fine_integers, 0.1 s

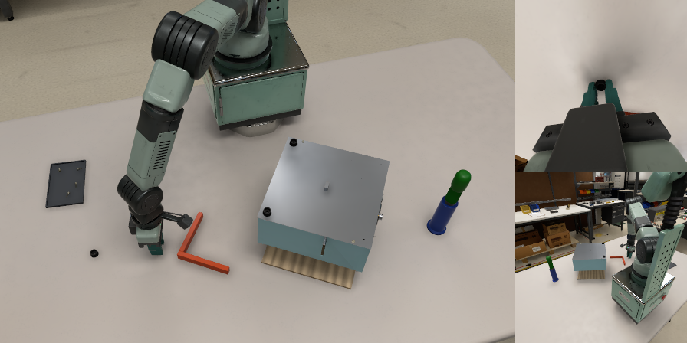R 390 -351 14, 0 0 -100, -97 25 0, 18. Camera 1046 -285 1085, -60 17 -78, 27 96 0
38965,-35124,1417,-19228,24797,1,1827

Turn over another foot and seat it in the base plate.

39526,-34422,3182,-19231,24795,2,1541
